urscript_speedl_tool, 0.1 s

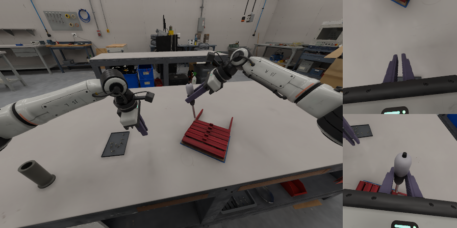R 90 264 514, -60 74 31, 36 -10 93, 30. L -121 359 378, 15 96 25, 14 23 -96, 12. Base. Camera 443, 0 57 82, 100 0 0

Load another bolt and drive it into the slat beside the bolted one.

speedl(in_tool([-0.060, 0.014, -0.050, 0.20, 0.62, 0.17]), a=5) # right
rq_move(216) # right
speedl(in_tool([-0.195, -0.018, -0.022, -0.26, -0.23, -1.39]), a=5) # left
rq_move(226) # left
set_base([0.000, 0.000, 0.00])
